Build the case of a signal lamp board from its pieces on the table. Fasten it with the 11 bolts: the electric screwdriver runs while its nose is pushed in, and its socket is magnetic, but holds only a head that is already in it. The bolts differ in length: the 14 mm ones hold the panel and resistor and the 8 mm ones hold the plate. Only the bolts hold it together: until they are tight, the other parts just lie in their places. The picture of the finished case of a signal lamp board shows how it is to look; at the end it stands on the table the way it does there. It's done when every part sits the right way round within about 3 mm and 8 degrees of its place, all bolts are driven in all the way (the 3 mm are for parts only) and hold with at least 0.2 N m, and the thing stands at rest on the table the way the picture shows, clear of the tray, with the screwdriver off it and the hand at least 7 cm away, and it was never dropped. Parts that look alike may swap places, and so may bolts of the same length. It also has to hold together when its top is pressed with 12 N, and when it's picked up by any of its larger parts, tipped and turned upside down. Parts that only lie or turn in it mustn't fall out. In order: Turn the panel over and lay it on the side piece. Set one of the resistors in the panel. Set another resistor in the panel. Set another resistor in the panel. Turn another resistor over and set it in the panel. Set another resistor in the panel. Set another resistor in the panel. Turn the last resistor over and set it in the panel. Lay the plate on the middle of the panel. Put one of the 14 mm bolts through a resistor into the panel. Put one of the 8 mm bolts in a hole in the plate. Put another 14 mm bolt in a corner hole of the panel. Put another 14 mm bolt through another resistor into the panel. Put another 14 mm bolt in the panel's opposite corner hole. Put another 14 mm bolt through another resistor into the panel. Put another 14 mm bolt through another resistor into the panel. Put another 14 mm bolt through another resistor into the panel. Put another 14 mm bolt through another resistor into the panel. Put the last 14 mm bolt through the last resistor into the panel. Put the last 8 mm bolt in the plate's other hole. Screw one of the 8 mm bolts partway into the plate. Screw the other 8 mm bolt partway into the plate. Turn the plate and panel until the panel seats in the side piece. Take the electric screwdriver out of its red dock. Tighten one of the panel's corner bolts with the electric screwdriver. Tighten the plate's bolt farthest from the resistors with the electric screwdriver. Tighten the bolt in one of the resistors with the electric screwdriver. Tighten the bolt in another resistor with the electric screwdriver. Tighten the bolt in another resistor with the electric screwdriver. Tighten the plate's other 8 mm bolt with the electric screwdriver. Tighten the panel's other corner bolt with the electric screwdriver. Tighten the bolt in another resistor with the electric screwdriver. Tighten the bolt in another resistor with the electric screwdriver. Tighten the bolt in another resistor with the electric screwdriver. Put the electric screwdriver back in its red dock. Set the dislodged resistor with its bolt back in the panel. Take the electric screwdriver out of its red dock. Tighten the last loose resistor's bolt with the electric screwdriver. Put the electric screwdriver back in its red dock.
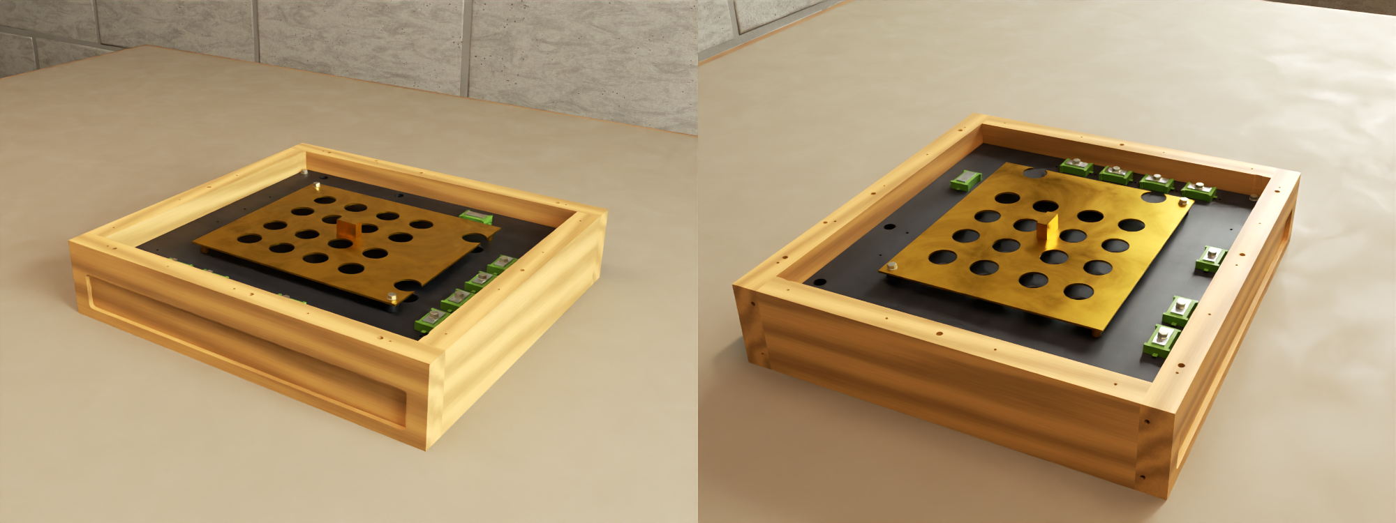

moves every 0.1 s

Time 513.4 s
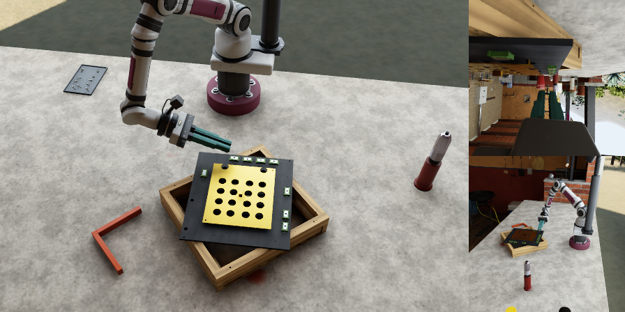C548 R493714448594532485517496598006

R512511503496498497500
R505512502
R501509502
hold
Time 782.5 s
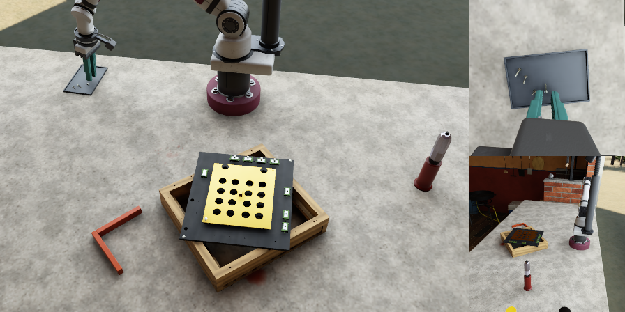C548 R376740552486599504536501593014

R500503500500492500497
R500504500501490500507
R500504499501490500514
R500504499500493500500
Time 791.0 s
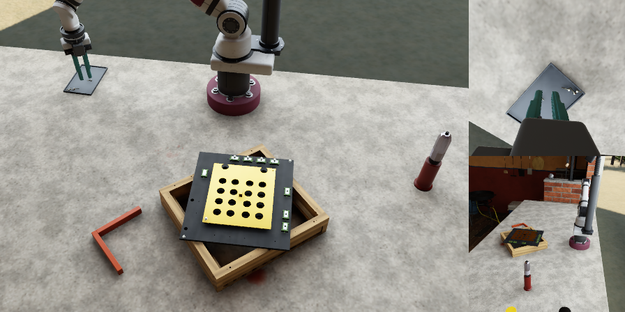C548 R373736546500600500412500452015

R499508499500484499500
R500511499500492500500
R500511500
hold
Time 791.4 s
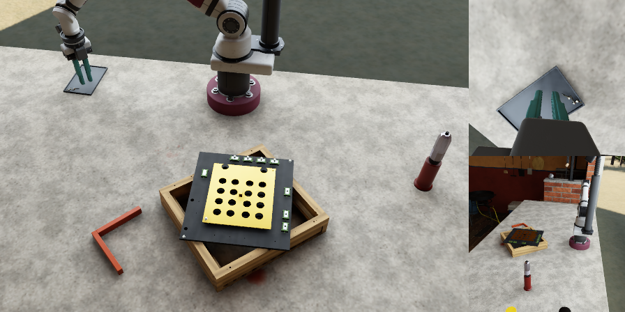C548 R373740546501600500421501439015

hold
R500500500
hold
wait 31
R500494500500501500500
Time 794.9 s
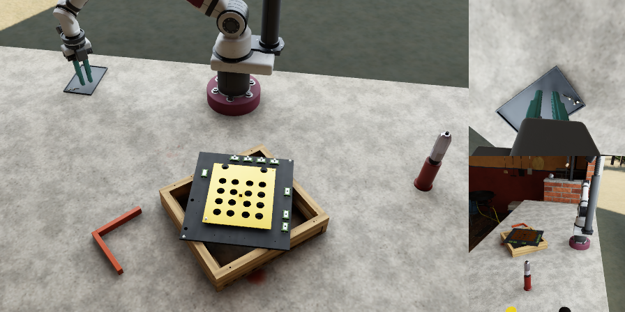C548 R373740546500600500420500439015

R500486500500504500500
R501487501500513501500
R501494502500522502500
R501498503499528502500
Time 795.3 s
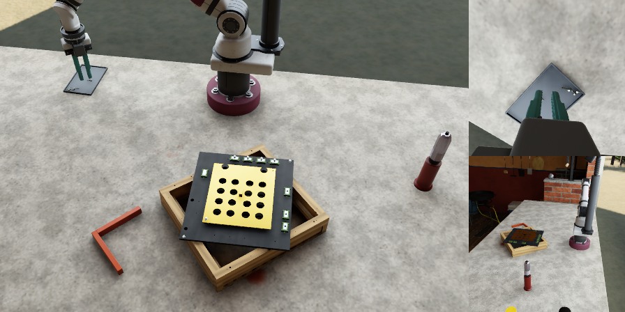C548 R373736547498600500409499460015

R501500503499530502500
R501500503499530502500
R501500503500529502500
R501500502499530502500
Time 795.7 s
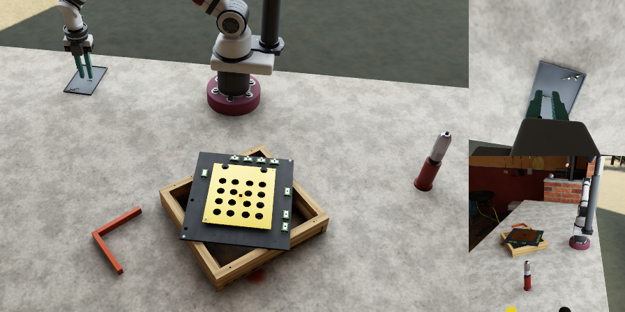C548 R374736548496600501400496503015

R501500502499530502500
R501500502499529502500
R501500502498529502500
R501499503498530502500
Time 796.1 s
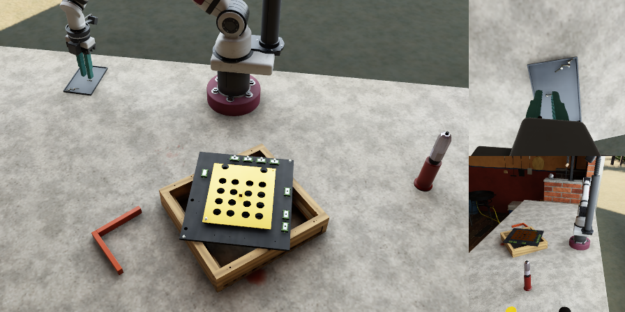C548 R374736549493600501409494541015

R501499503498530502500
R501500502498530502500
R501500502498529503500
R502500502498529503500
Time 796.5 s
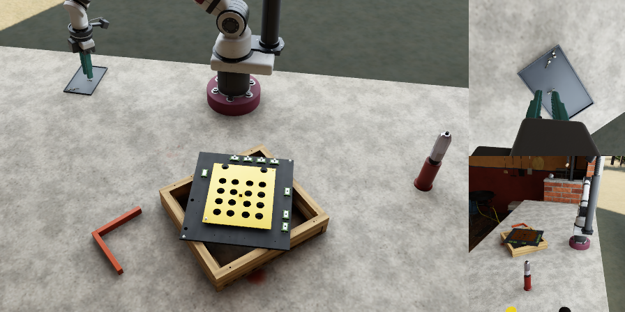C548 R375736550490599502440493579015

R501500502497530502500
R501500502497530502500
R501500503497530503500
R501499503496529503500
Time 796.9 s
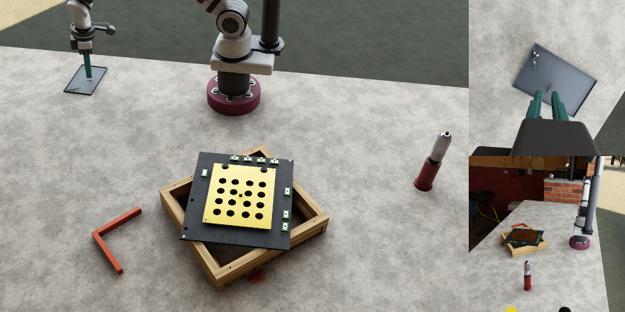C548 R375736551487599502481495598015

R501500502496529502500
R501502502497527502500
R501505502497523502500
R501509502498515502500
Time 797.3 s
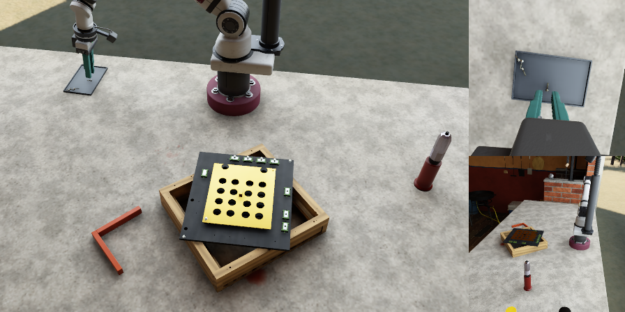C548 R375737552485599502515500599015

R501511501499506501500
R501509500
R500504500500500500500
hold
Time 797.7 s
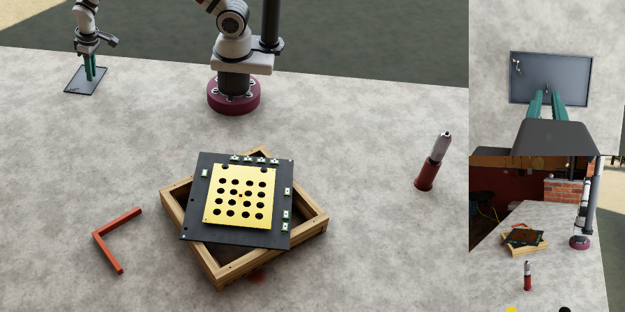C548 R376740552485599503520501598015

hold
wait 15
R500500500500500500503
R500501499
R500503499500500500496
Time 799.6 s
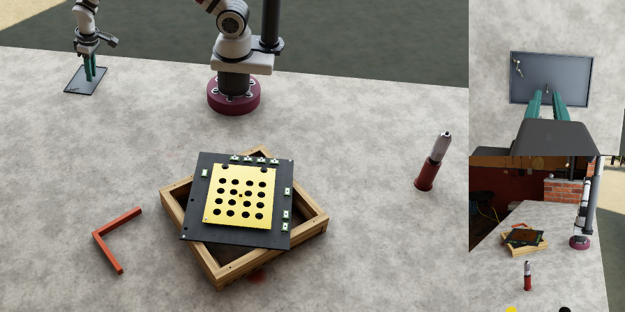C548 R376740552485599503520501598018

R500505500
R500505500
R500504500
R500503499
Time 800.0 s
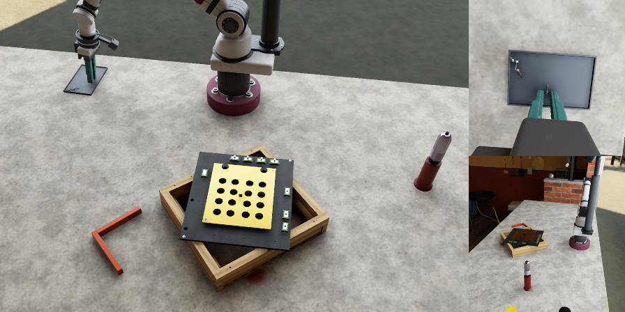C548 R376742552485599503520501598011

R500503499
R500503500499500499500
R499503500
R500503500500500500500
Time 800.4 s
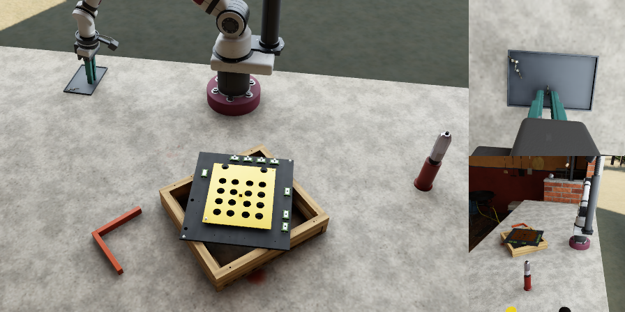C548 R375743552486599502520501598011

R500500500500500500500
hold
hold
hold
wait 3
